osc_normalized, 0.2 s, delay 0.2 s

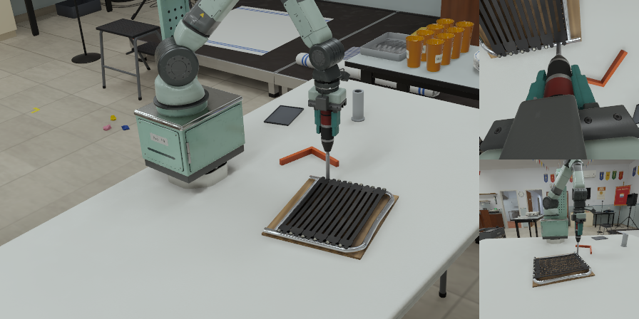R 374 173 181, 0 -1 -100, -97 -23 0, 37. Camera 1361 -1194 1006, -62 63 -47, 74 67 -8

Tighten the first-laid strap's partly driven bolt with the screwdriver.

[0.000, 0.000, 0.000, 0.000, 0.000, 0.000, 0.99]
